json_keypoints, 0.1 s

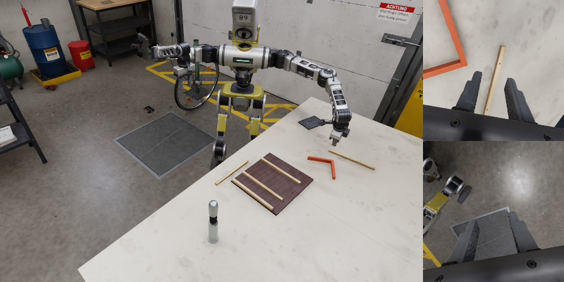R 329 -292 303, -1 0 -100, 76 -65 -1, 44. L 448 538 131, -31 17 -94, -83 43 35, 34. Base. Camera 1630 102 1011, -76 -14 -63, -19 98 0
{"right": {"points": [330.3, -292.2, 423.0, 305.2, -271.7, 303.1, 353.6, -312.9, 302.8]}, "left": {"points": [485.3, 517.9, 243.4, 425.4, 549.9, 140.8, 470.4, 526.3, 121.5]}, "base": [0.0, 0.0, 0.000]}

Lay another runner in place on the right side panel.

{"right": {"points": [330.2, -291.9, 423.1, 305.1, -271.4, 303.3, 353.5, -312.6, 303.0]}, "left": {"points": [468.6, 542.1, 226.8, 416.9, 569.5, 118.6, 463.2, 545.1, 103.9]}, "base": [0.0, 0.1, 0.000]}
